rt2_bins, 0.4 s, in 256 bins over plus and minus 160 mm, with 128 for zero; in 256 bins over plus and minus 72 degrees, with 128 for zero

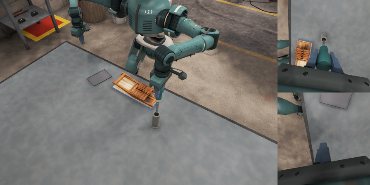R 349 -311 941, 0 0 -100, 99 17 0, 0. L 524 382 1050, -1 0 -100, 100 1 -1, 34. Base. Camera 1038 621 1704, -53 -37 -76, -57 82 0

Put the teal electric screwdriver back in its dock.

0 128 128 128 128 128 128 254 128 128 99 128 128 128 255 128 128 128
